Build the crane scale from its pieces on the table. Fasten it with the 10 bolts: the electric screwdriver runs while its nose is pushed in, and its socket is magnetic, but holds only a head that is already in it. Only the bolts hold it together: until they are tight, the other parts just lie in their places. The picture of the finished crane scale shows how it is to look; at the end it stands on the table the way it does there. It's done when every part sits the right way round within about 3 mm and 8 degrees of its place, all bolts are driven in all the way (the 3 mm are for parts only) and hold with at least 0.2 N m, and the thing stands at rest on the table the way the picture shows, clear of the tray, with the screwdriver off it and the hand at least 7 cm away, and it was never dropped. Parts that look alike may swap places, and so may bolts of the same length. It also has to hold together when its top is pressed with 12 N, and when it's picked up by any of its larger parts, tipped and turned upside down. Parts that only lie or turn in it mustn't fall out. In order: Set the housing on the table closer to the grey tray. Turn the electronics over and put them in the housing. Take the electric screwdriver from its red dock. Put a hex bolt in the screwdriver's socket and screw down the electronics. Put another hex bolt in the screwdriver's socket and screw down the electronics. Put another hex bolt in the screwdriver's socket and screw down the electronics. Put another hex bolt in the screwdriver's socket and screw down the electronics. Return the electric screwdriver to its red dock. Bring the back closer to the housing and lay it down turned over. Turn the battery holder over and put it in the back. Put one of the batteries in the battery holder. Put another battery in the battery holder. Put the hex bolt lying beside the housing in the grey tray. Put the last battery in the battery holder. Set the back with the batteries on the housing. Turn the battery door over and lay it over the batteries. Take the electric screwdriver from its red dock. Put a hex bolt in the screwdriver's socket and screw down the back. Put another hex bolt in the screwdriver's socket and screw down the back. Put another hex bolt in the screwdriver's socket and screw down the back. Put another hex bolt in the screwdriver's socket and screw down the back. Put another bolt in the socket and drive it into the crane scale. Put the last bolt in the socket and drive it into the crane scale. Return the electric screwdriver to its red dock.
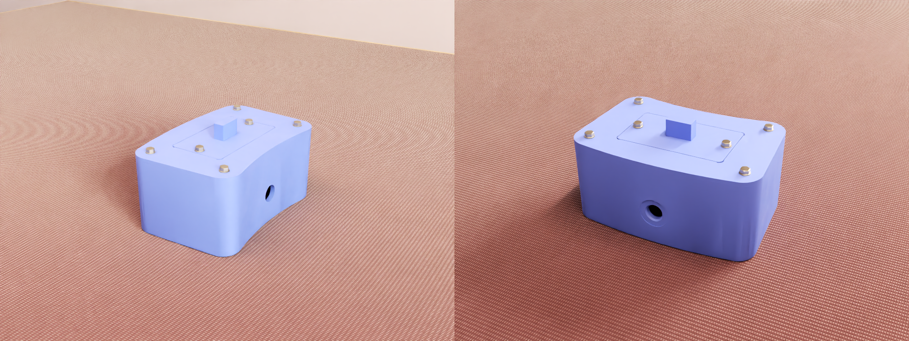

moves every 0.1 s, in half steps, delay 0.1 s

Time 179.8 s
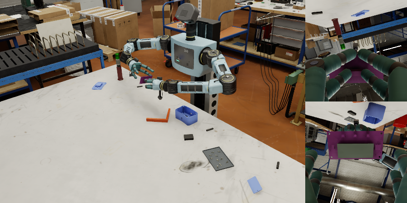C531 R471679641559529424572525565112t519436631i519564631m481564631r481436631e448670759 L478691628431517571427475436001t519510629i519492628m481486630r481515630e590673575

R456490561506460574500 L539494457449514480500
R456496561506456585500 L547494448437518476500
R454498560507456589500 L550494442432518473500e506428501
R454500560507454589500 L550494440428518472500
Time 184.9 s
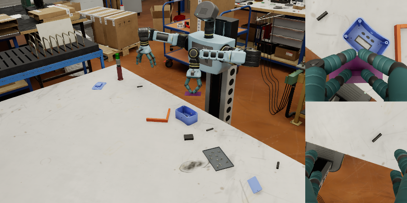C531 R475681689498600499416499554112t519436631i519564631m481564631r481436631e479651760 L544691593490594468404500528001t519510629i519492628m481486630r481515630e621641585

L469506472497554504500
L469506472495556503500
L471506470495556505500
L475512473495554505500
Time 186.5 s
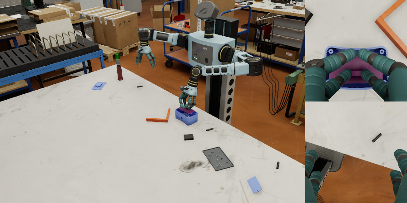C531 R475681689498600499416499554112t519436631i519564631m481564631r481436631e479651760 L532711583469593478439499579001t519510629i519492628m481486630r481515630e625652582

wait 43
L502502500500502500500
L500508502502504498500
L500512502502506498500
hold
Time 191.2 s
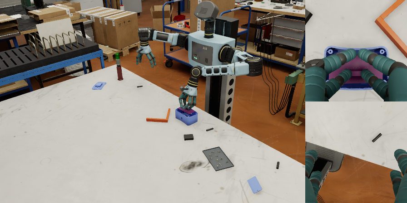C531 R475681689498600499416499554112t519436631i519564631m481564631r481436631e479651760 L532712583469593478440499580001t519510629i519492628m481486630r481515630e625652582

hold
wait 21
L502500500
L502502500
L500506500
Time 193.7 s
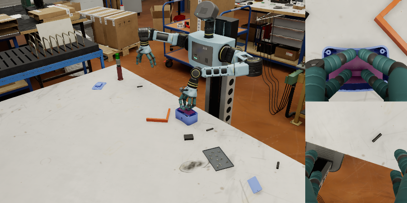C531 R475681689498600499416499554112t519436631i519564631m481564631r481436631e479651760 L532713583469593480441498581001t519510629i519492628m481486630r481515630e625652582

L500510502
L501516504
L503520505
L505526505
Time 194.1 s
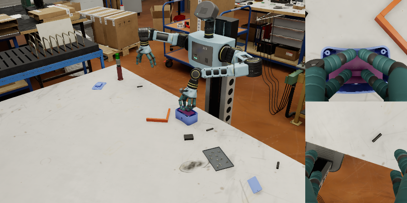C531 R475681689498600499416499554112t519436631i519564631m481564631r481436631e479651760 L532715583470593480441498581001t519510629i519492628m481486630r481515630e624653582

L506530503
L506534503
L506536503
L506532503
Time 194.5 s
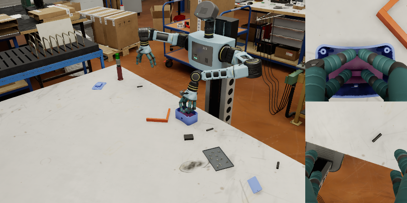C531 R475681689498600499416499554112t519436631i519564631m481564631r481436631e479651760 L532719584469593480441498581001t519510629i519492628m481486630r481515630e624654582

L506522503
hold
hold
hold
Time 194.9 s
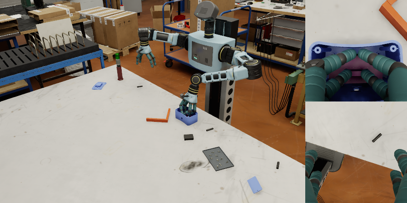C531 R475681689498600499416499554112t519436631i519564631m481564631r481436631e479651760 L533724584470593480441498581001t519510629i519493628m481486630r481515630e624656582

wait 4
L500502500
L500504500
L500506500
L500506500
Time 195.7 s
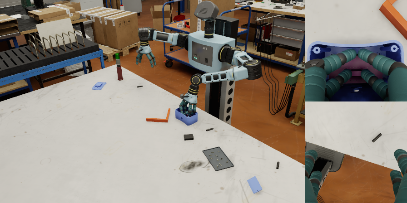C531 R475681689498600499416499554112t519436631i519564631m481564631r481436631e479651760 L533724584469593480441498581001t519510629i519493628m481486630r481515630e624656582

L500506500
L502506502
L502506502e494494501
L502508502
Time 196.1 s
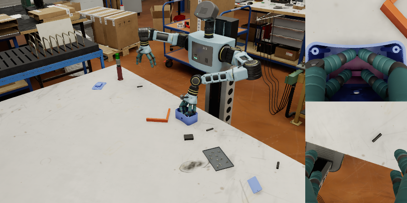C531 R475681689498600499416499554112t519436631i519564631m481564631r481436631e479651760 L533725584469593480441498581001t519510629i519493628m481486630r481515630e623656582

L502498500e498502500
hold
hold
hold
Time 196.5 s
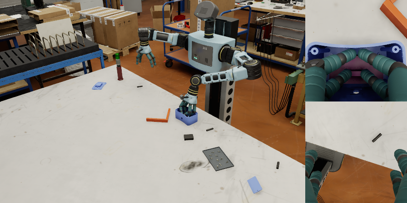C531 R475681689498600499416499554112t519436631i519564631m481564631r481436631e479651760 L533725584470593480441498581001t519510629i519493628m481486630r481515630e623656582

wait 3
Lt500501501i500498501m500506498r500494498
Lt500505502i500493502m500501500r500499500
Lt500508502i500489503m500496501r500503501
Lt500508502i500490503m500495501r500504501
